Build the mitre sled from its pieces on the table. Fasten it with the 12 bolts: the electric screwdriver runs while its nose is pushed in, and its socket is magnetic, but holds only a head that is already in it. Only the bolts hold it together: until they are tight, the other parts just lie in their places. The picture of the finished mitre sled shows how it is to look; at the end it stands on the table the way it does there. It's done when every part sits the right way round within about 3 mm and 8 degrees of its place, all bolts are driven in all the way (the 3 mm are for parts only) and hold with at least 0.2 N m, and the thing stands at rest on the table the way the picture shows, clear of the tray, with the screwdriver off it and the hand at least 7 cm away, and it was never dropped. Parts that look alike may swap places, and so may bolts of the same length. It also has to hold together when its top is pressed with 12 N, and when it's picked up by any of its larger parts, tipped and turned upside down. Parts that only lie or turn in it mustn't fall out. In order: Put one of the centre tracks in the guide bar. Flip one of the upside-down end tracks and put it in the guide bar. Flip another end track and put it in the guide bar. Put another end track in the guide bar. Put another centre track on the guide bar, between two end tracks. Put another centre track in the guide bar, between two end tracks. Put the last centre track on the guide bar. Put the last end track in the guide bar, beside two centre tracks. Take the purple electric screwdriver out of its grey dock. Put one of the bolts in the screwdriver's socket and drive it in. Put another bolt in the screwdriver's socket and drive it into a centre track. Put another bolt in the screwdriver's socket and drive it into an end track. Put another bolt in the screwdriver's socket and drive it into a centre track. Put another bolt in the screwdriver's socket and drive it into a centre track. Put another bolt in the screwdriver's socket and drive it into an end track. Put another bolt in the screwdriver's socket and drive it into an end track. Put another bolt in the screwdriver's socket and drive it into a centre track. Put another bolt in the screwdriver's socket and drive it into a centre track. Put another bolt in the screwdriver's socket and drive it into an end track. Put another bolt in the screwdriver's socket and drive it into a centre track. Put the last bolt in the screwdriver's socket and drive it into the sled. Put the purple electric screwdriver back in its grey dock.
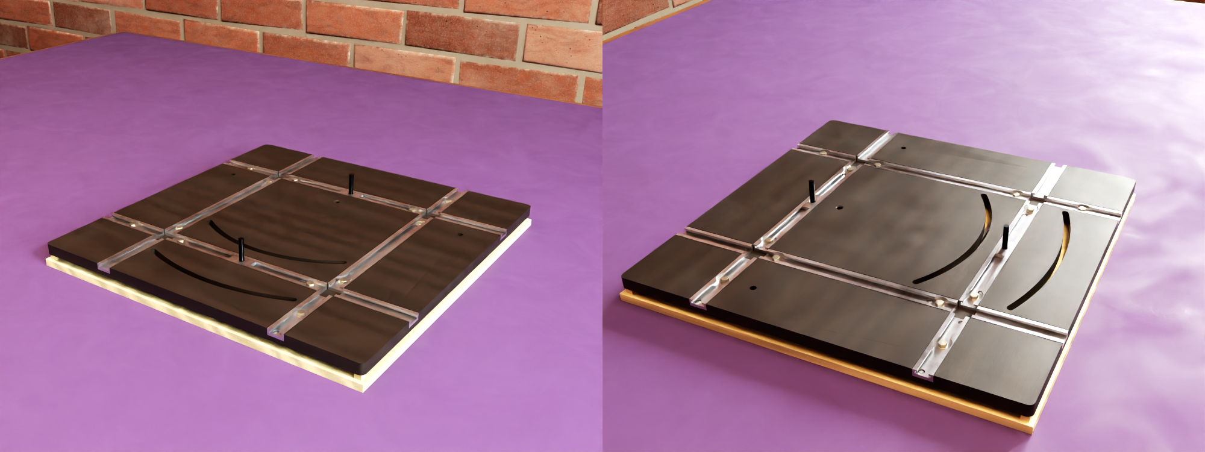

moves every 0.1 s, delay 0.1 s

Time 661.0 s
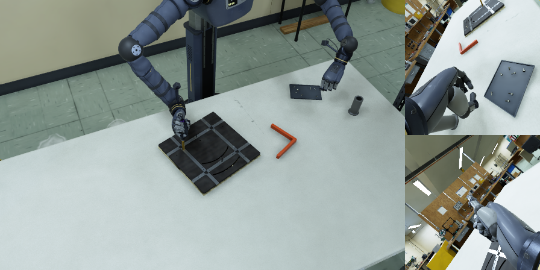C550 R491793503578488438437480425000t566595580i522534564m506530559r489526553l472540572e430741558 L641822591500600500561500579001t517465607i518441608m506456574r490460566l479461559e643760684

hold
hold
hold
hold
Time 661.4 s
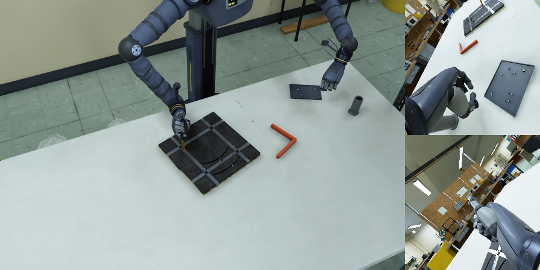C550 R491793503578488438437480425000t566595580i522534564m506530559r489526553l472540572e430741558 L641822591500600500561500579001t517465607i518441608m506456574r490460566l479461559e643760684

hold
hold
hold
hold
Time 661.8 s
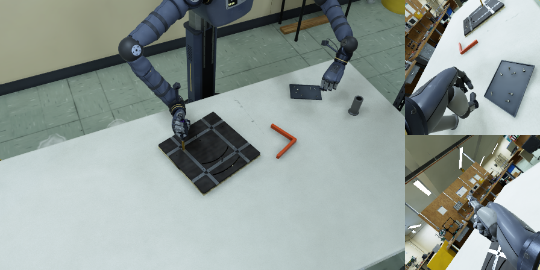C550 R491793503578488438437480425000t566595580i522534564m506530559r489526553l472540572e430741558 L641822591500600500561500579001t517465607i518441608m506456574r490460566l479461559e643760684

R500504500
hold
hold
R500504500
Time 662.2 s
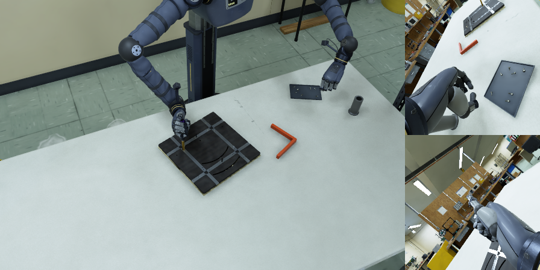C550 R491793503578488438437480425000t566595580i522534564m506530559r489526553l472540572e430741558 L641822591500600500561500579001t517465607i518441608m506456574r490460566l479461559e643760684

hold
R500505500
hold
Rl500500497
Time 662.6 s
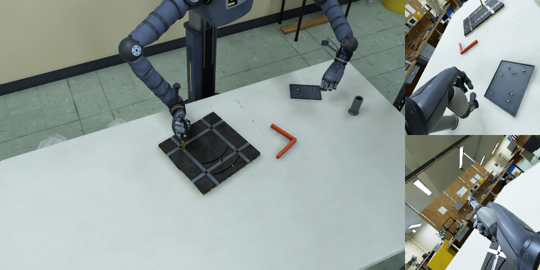C550 R491793503578488438437480425000t566595580i522534564m506530559r489526553l472540572e430741558 L641822591500600500561500579001t517465607i518441608m506456574r490460566l479461559e643760684

R500505500
R500505501
R500505501
hold
hold
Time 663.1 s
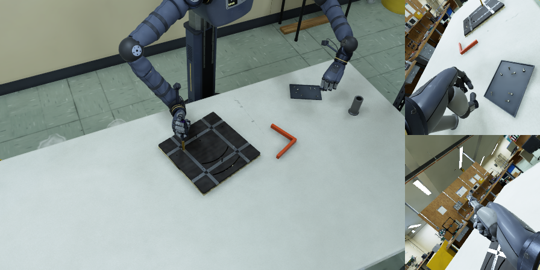C550 R491793503578488438437480425000t566595580i522534565m506530559r489526553l472540572e431741558 L641822591500600500561501579001t517465607i518441608m506456574r490460566l479461559e643760684

hold
hold
hold
hold
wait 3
